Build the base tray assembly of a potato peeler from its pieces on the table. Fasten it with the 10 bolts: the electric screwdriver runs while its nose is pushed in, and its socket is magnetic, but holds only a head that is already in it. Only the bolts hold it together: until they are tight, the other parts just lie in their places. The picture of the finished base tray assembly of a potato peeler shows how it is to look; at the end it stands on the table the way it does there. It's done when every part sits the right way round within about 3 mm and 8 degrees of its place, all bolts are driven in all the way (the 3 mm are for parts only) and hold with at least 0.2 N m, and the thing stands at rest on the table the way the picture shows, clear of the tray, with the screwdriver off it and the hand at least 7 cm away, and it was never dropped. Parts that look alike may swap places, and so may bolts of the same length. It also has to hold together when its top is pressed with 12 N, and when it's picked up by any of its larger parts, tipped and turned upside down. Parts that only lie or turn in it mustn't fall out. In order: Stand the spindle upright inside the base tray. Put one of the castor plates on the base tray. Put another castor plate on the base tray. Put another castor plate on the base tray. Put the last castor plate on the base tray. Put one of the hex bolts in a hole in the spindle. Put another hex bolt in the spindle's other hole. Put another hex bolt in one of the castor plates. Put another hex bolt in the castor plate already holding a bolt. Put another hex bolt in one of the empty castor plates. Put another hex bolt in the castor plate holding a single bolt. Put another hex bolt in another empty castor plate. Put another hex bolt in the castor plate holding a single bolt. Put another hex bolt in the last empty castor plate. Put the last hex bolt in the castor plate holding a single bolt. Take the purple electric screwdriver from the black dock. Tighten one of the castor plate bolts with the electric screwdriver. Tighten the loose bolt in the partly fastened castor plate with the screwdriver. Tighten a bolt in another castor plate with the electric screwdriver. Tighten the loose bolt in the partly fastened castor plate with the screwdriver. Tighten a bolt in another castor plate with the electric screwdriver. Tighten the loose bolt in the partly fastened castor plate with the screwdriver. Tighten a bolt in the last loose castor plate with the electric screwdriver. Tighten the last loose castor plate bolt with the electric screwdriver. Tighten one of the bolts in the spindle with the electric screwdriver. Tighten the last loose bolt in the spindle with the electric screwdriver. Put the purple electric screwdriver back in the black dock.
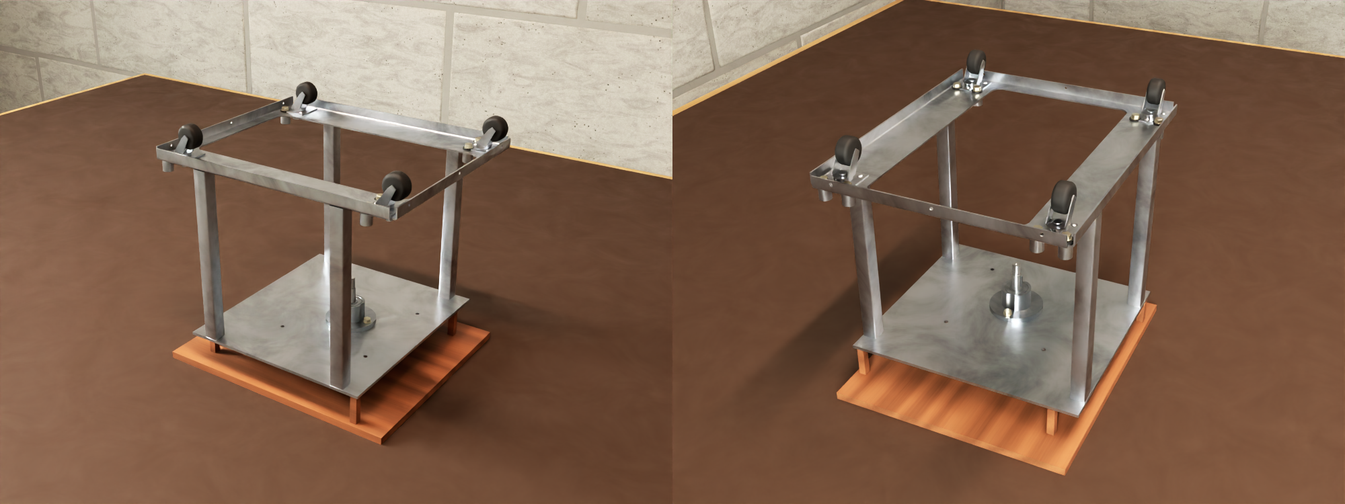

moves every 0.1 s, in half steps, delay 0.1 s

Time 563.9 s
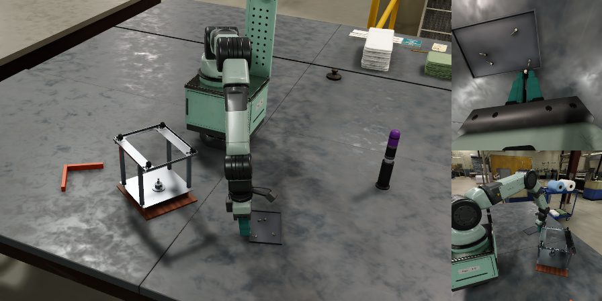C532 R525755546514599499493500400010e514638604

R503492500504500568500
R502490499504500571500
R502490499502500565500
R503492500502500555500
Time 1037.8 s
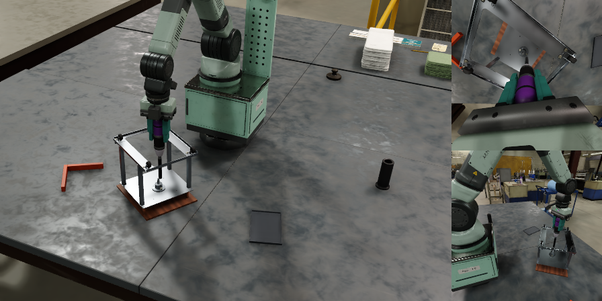C532 R458701586500600500598500481033e481588643

R501512502
R500512500
R500512500
R500512500
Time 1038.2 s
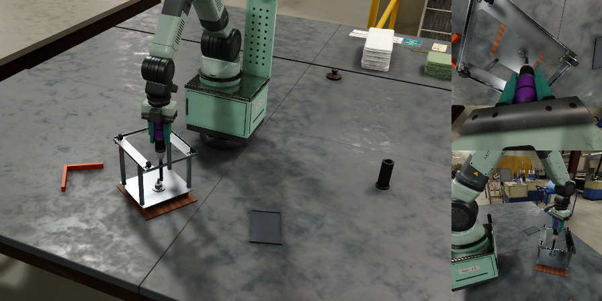C532 R459704587500600500598500481033e481589641

R500512500
R500510500
R500510500
R500508500
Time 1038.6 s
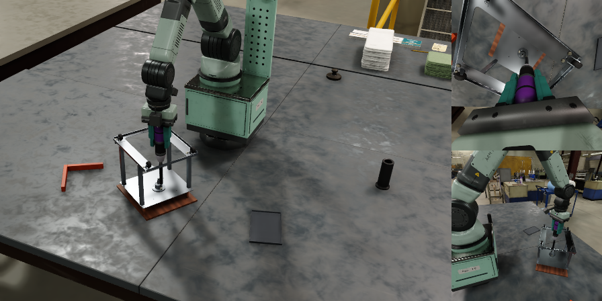C532 R459707587500600500598500481033e480590640

R500506500
R500504500
R500504500
R500504500
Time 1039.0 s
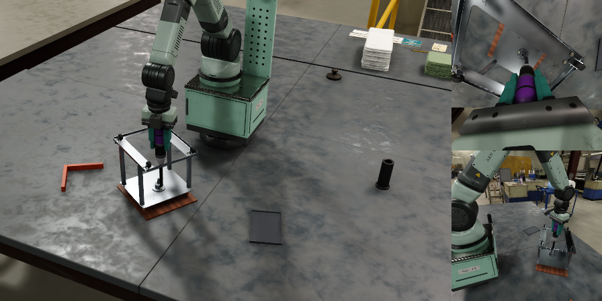C532 R459708587500600500598500481033e480591639

R500504500
R500504500
hold
R500502503
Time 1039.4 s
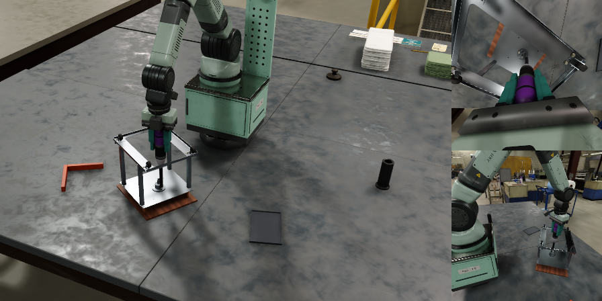C532 R459710587500600500598500481033e479591638

hold
R498502501
hold
hold
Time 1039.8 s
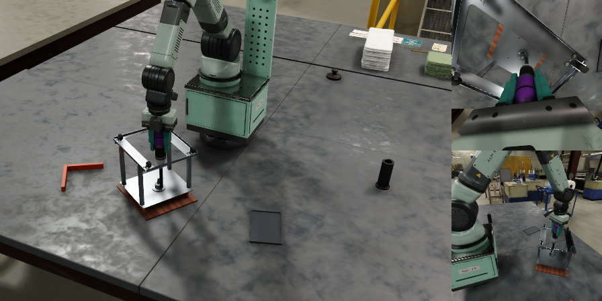C532 R459710587500600500598500481033e479591638

hold
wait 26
R500502500
R500506500
R500508500
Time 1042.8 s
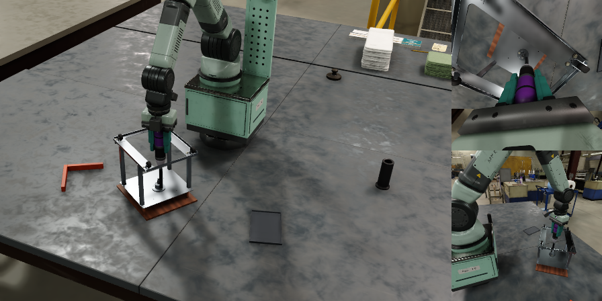C532 R458711587500600500598500481033e479592638

R500510500
R500510500
hold
hold
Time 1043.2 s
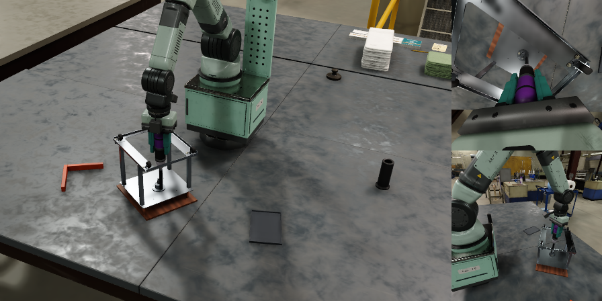C532 R458712587500600500598500481033e479592637

hold
hold
hold
hold
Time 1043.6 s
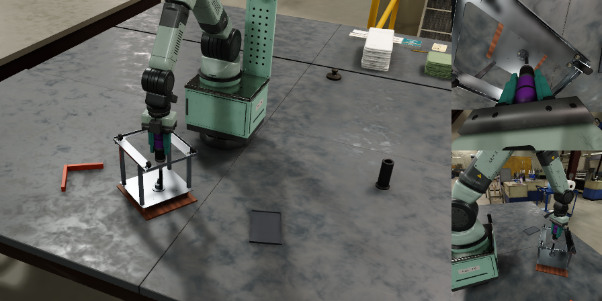C532 R458712587500600500598500481033e479592637

hold
R502506499
hold
hold
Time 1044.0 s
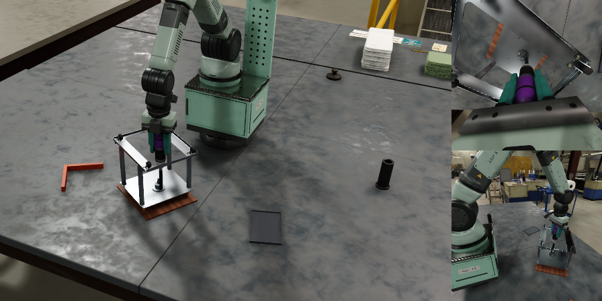C532 R458712587500600500598500481033e479592637

hold
R501506502
hold
R500508500
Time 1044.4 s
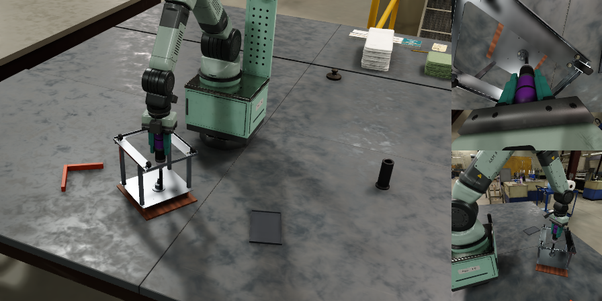C532 R458712587500600501598500481033e479592637

hold
hold
hold
hold
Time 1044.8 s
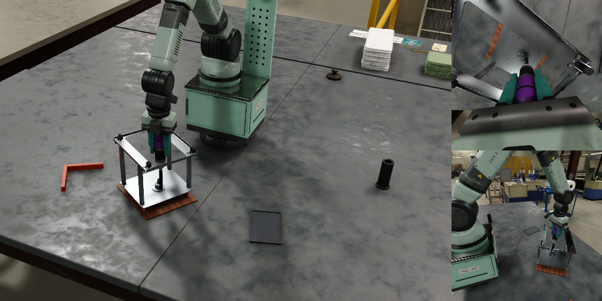C532 R458713587500600500598500481033e479593637

R501508502
hold
hold
hold
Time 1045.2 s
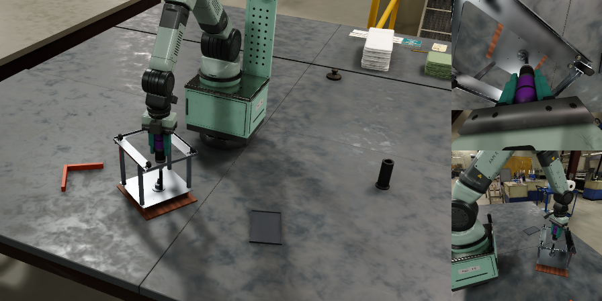C532 R458713587500600500598500481033e479593637

R500508500
hold
hold
hold
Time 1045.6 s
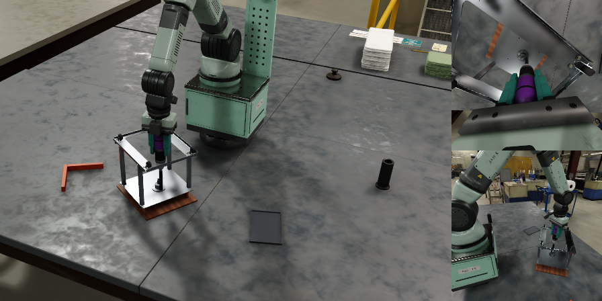C532 R458713587500600500598500481033e478593637

hold
hold
R502508499
hold
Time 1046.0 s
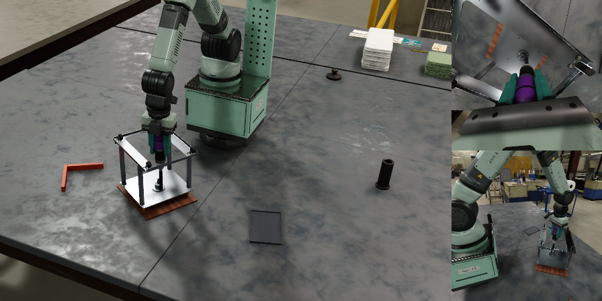C532 R458713587500600500598500481033e478593637

hold
hold
R501508502
hold
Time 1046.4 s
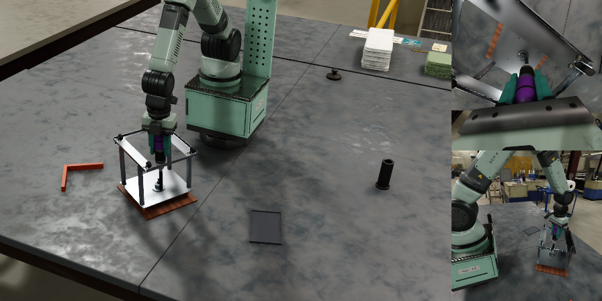C532 R458713587500600501598500481033e479593636

hold
hold
hold
hold
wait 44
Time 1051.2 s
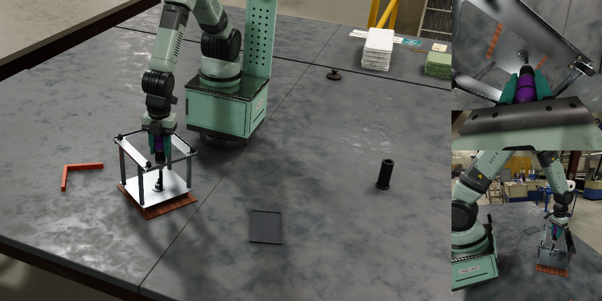C532 R458714587500600500598500481033e478593636

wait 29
R500506500
R500500500
R501492502
R501480502
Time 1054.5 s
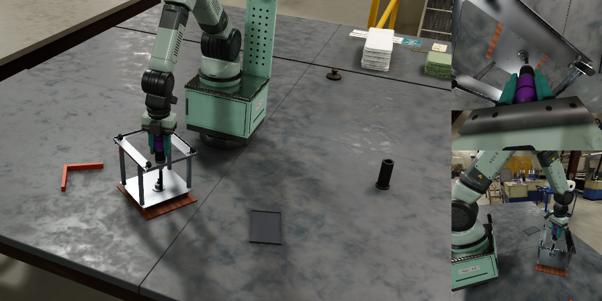C532 R458713587500600500598500481033e478593637

R501466502
R500452500
R497452502
R491458509
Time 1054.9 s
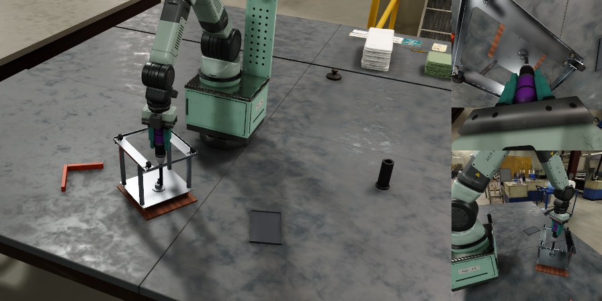C532 R459707587500600500598500481033e480590640

R486470515
R481482521
R482490523
R486494518
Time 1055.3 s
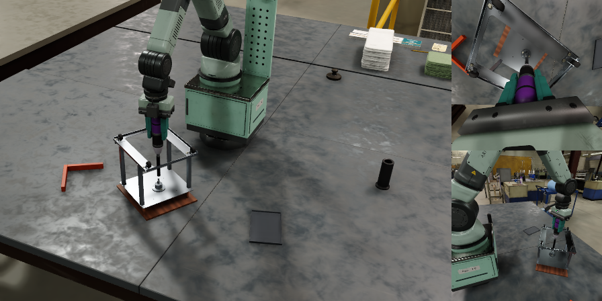C532 R456701590500600500598500481033e480586645

R489498513
hold
R498498501
hold
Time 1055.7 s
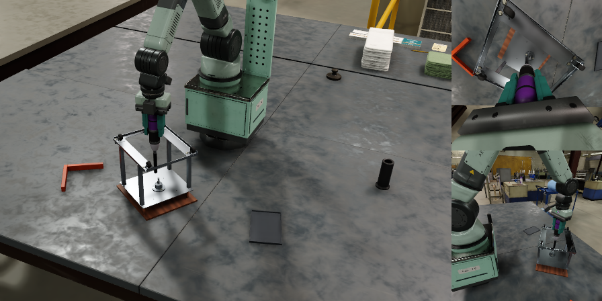C532 R454700593500600500598500481033e479586647

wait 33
R500502503
R499508508
R499512508
R500514503
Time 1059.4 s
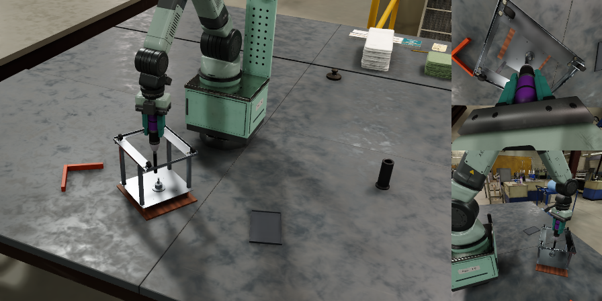C532 R454701594500600500598500481033e479586647

R500514500
R500512500
R500512500
R500512500
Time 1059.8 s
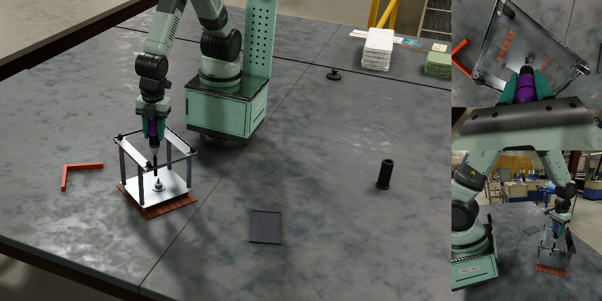C532 R453704594500600500598500481033e478587645

R500512500
R500512500
R500510500
R500506500
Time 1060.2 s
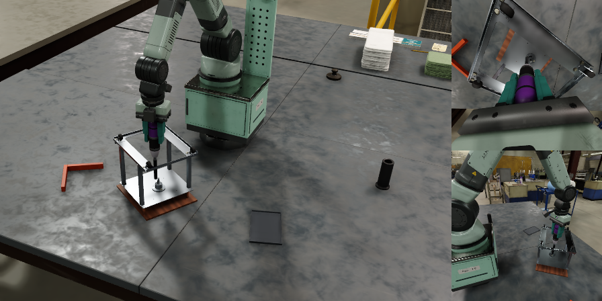C532 R453707594500600500598500481033e477588644

R500504500
R500504500
R500504500
R500504500
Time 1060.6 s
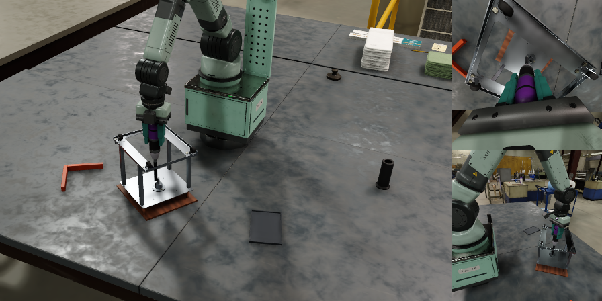C532 R453709594500600500598500481033e477589643

R500504500
R500504500
hold
R502502499
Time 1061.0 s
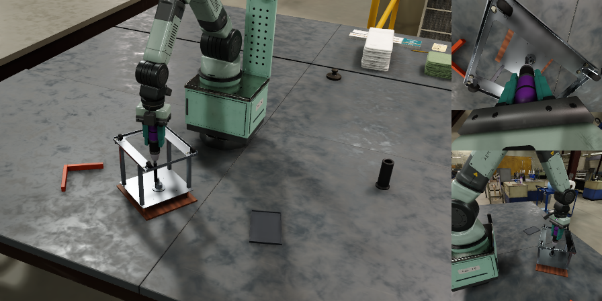C532 R453710594500600500598500481033e477589642

hold
R502502499
hold
hold
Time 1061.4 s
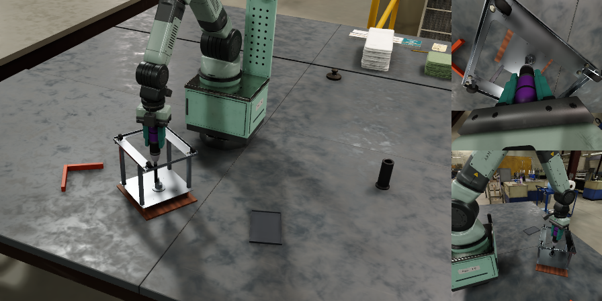C532 R454711594500600500598500481033e477590641

hold
hold
hold
hold
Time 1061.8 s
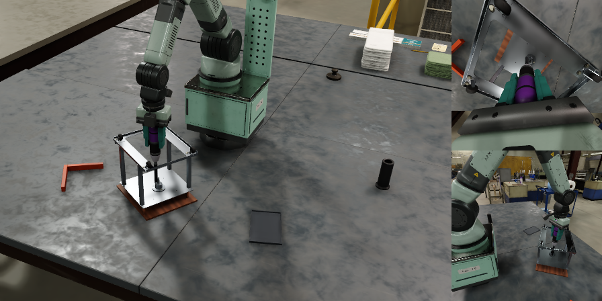C532 R454711594500600500598500481033e477590641

hold
hold
hold
hold
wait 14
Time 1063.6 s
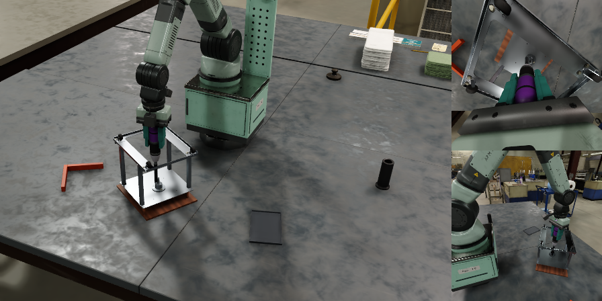C532 R454711594500600500598500481033e477590641

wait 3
R500500500
R500504500
R500508500
R500510500
hold
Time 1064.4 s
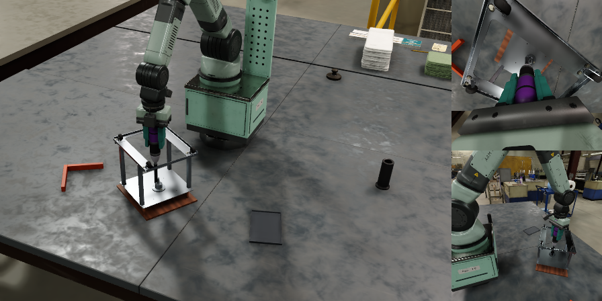C532 R454711594500600500598500481033e476590641

hold
hold
R500506500
hold
R500506500
